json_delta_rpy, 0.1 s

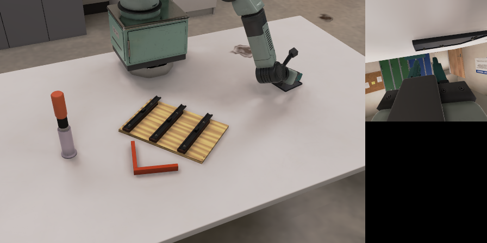R 352 458 48, -35 83 -44, -92 -39 0, 34. Camera 1382 -508 884, -70 34 -63, 42 91 2

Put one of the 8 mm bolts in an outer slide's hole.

{"arm": {"position": {"x": -0.3, "y": 0.4, "z": -1.0}, "grip": 0.31}}
